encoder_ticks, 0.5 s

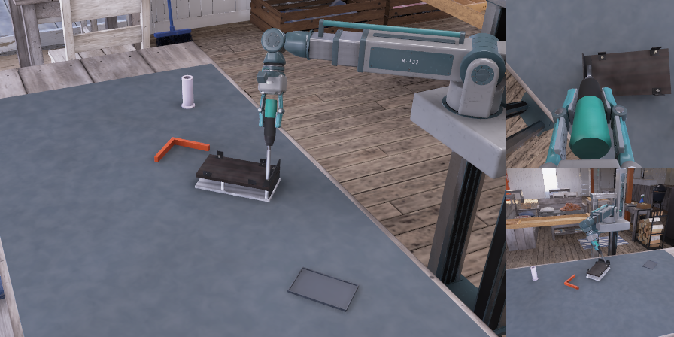R joints 40 89 51 51 28 -94 95, 531 -269 196, 24 42 -87, 73 -68 -12, 34. Torso joints 680. Base. Camera 1311 1209 1097, -37 -76 -54, -90 43 2
2508,3055,51,51,2371,976,3129,34,680,0,0,2048

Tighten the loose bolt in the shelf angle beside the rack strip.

2480,3097,52,52,2331,960,3169,0,680,0,0,2048
